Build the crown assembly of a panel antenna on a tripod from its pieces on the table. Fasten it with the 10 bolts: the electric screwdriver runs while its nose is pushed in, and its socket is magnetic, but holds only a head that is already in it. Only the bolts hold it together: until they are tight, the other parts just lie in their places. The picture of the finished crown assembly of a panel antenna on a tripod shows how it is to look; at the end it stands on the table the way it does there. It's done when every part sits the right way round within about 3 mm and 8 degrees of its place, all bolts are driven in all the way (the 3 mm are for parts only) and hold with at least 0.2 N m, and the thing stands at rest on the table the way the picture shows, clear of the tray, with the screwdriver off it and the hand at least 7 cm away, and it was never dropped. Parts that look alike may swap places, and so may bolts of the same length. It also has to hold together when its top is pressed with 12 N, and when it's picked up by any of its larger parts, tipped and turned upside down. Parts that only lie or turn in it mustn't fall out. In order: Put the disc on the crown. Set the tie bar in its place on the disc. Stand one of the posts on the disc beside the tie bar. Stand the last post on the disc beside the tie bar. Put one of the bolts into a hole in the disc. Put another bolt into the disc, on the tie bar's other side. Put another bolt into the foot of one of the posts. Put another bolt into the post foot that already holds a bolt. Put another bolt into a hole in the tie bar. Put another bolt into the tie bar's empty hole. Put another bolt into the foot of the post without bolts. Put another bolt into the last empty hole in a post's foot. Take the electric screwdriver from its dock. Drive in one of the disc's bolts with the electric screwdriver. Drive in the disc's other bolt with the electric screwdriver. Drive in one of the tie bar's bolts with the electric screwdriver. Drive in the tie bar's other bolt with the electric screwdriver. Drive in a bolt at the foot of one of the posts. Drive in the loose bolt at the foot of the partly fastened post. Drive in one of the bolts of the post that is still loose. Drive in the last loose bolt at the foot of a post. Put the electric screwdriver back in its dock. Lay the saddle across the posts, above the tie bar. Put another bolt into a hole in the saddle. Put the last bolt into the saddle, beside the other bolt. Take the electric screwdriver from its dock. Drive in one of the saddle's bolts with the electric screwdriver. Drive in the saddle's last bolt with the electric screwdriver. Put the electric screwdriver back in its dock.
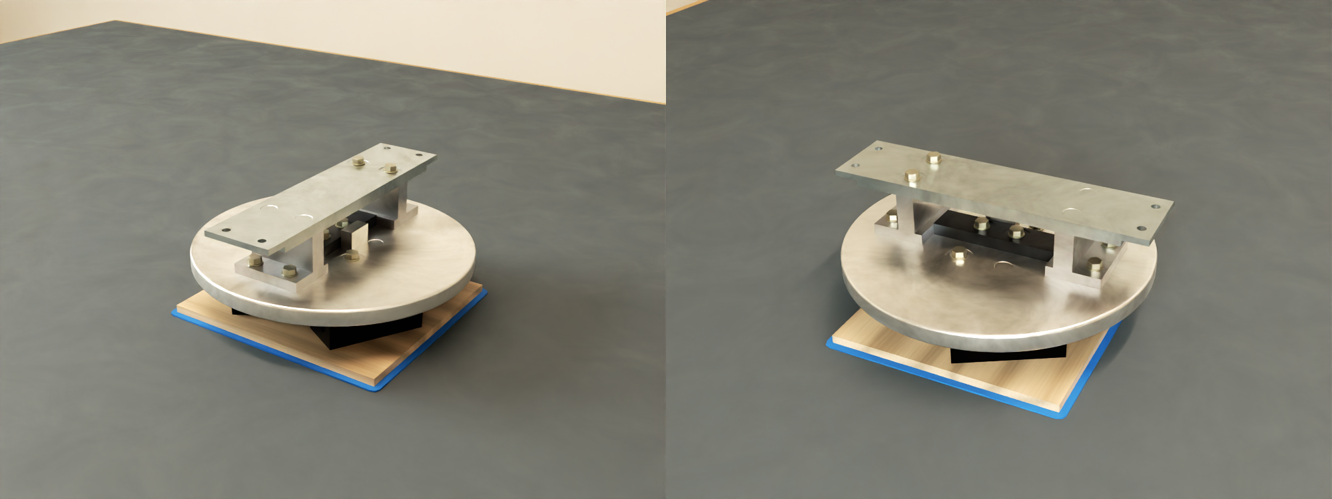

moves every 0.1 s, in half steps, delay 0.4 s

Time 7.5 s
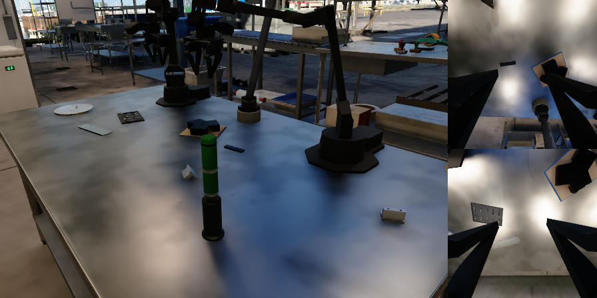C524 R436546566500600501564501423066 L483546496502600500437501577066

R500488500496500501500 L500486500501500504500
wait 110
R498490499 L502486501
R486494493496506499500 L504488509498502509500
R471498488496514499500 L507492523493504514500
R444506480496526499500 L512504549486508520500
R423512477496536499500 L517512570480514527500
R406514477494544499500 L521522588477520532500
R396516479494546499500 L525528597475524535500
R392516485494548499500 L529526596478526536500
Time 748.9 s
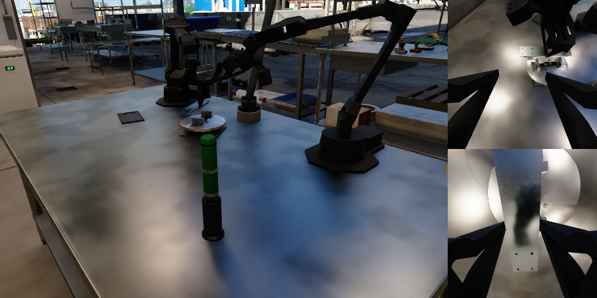C524 R472582540505600500593496464043 L495553509434568532551509586064

L503536514496504493500
hold
hold
hold
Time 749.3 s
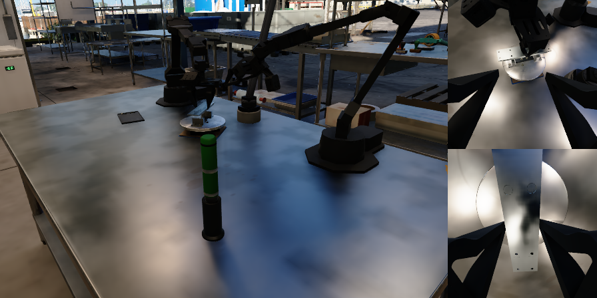C524 R478585542505600500596495472043 L504559523440568542560505580064

hold
hold
hold
hold
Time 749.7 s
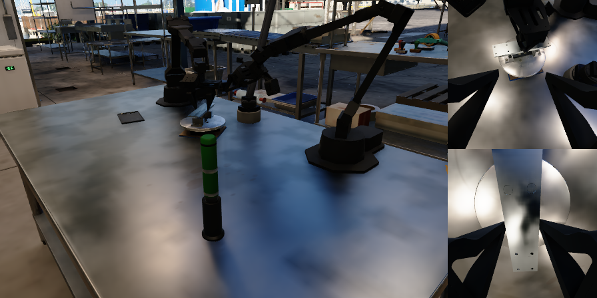C524 R478587543505600500596495472043 L504563524442570541561504579064

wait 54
R503490495
R503496497
R503500497
R503500497
hold
hold
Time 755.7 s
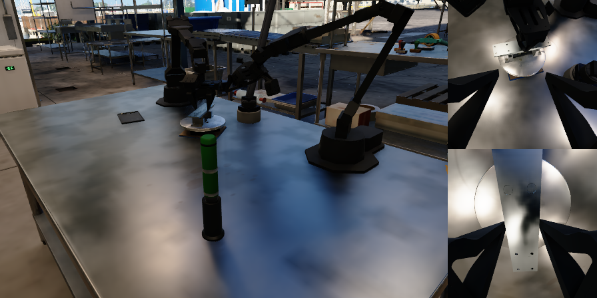C524 R478587543505600500596495472043 L505564524442571541561504579064

hold
hold
hold
hold
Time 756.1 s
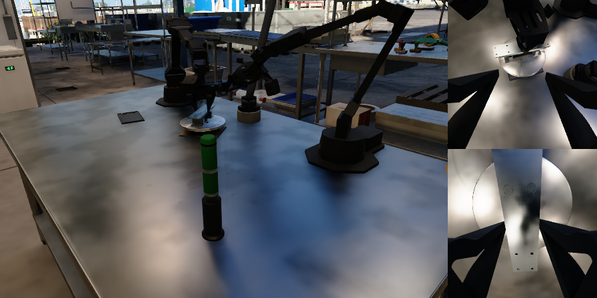C524 R478588543505600500596495472043 L505564524442571541561504579064

hold
hold
hold
hold
hold
hold
hold
hold
hold
hold
hold
hold
hold
hold
hold
hold
hold
R503490497498498499500
hold
hold
hold
hold
R503490497498500499500
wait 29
R503486495
R501482496
